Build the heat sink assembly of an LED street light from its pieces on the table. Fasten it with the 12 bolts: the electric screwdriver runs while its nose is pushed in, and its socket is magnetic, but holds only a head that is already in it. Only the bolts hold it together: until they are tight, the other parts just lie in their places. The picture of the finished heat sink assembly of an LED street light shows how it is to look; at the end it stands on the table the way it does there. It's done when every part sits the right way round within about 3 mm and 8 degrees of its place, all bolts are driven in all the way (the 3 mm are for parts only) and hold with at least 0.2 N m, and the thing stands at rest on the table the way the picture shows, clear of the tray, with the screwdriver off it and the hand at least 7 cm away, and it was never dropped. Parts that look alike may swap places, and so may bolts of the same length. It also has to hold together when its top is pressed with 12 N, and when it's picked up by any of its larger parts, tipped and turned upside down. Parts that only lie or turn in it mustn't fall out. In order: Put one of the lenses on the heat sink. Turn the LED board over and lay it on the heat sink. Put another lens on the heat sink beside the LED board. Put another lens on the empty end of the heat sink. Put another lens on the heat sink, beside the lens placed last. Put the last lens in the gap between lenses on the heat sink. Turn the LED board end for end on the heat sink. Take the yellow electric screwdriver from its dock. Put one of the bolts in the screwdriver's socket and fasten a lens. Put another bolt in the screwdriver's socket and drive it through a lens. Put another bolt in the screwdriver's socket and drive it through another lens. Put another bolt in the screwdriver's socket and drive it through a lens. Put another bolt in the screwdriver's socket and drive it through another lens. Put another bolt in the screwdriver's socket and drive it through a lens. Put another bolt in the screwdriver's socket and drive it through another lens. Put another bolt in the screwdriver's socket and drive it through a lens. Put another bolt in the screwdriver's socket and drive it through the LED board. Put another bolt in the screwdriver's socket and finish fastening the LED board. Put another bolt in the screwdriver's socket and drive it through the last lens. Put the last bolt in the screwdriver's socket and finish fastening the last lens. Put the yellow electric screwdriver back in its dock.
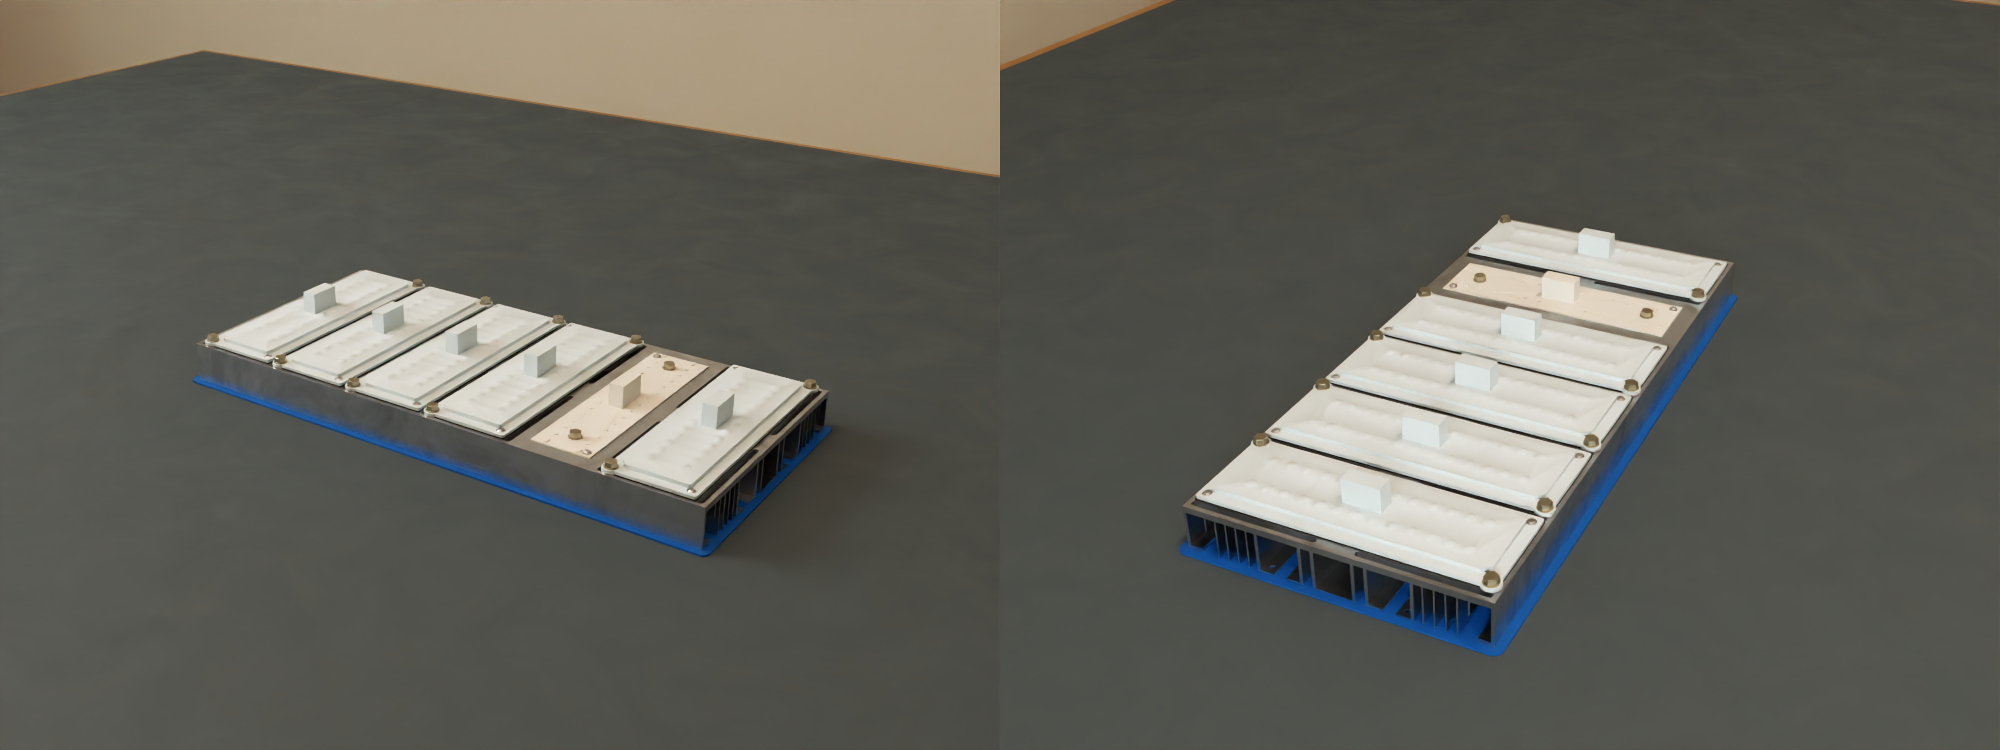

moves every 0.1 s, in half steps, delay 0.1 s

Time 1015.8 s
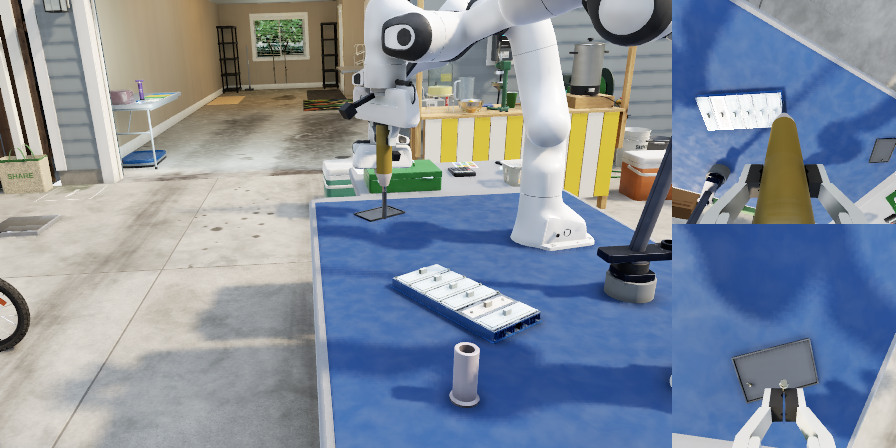C519 R533611669501595469406490466002e605486629 L524555540499600500450500587035e612491458

R492474388468506493500
R494482386468508493500
R494486384470508493500
R494490384472506493500
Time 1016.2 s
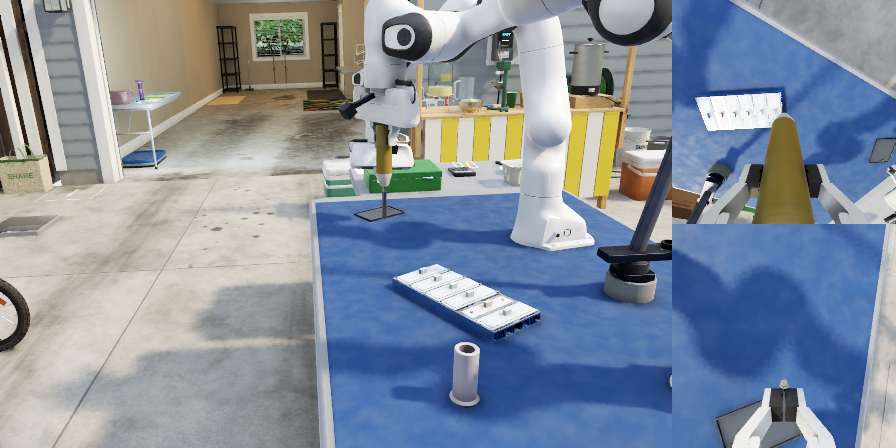C519 R531605645503586449404488474002e608484625 L524555540499600500450500587035e612491458

R492492384472506493500
R490496384472506493500
R490498386472506493500
R490500386472504493500
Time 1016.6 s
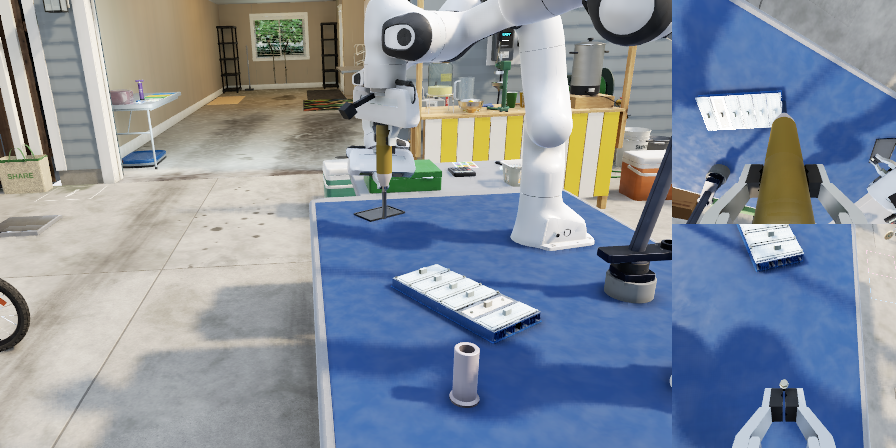C519 R529604621504574433402488481002e608483621 L524555540499600500450500587035e612491458

R492502386472504493500
R494500386472506491500
R494500388470506491500
R492502388468506491500
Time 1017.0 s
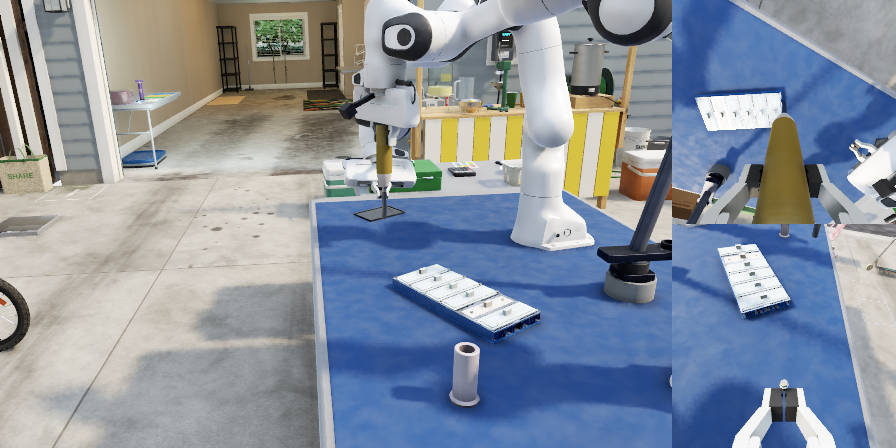C519 R527603594505558418401491488002e603485618 L524555540499600500450500587035e612491458

R492506384468504489500
R492504384470504489500e459524479
R492504388472504491500
R491504398474504491500
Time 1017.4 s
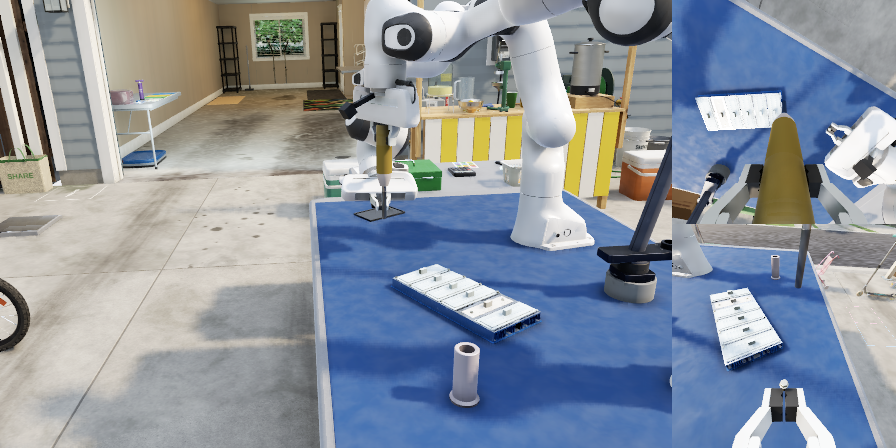C519 R525604573506541409400496491002e596489615 L524555540499600500450500587035e612491458

R493504414478502493500
R496504440486502496500
R497504466492502498500
R498502486496502498500
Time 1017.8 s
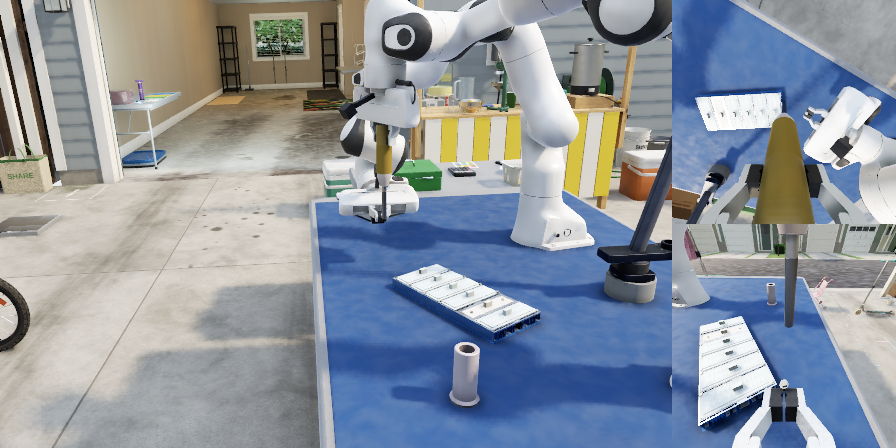C519 R524605555507527404400499493002e590493612 L524555540499600500450500587035e612491458

hold
hold
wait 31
L500496504
L498496514500498500500
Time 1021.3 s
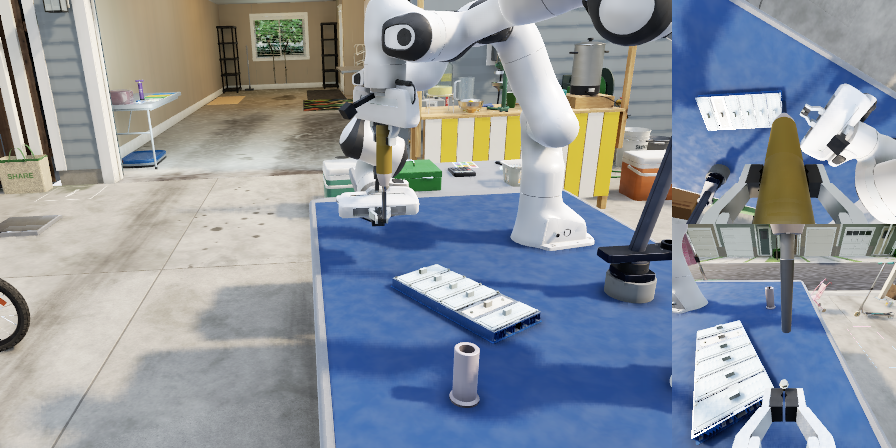C519 R523605554506525403400500494002e589494612 L524555540499600500450500587035e612491458

L497494528500496500500
L497494538500494500500
L497492542500494500500
L497494540500496500500
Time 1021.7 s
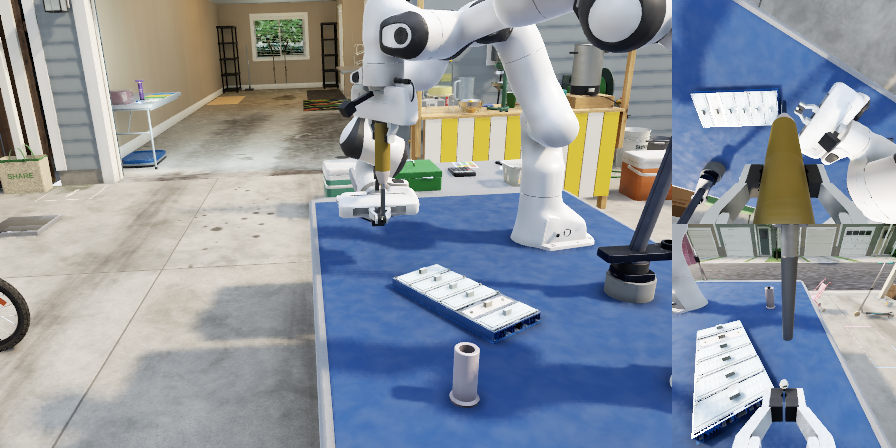C519 R523605554506525403400500494002e589494612 L523554546499600499447500585035e609495463

L497494534500496500500
L499494524
L500496512
hold
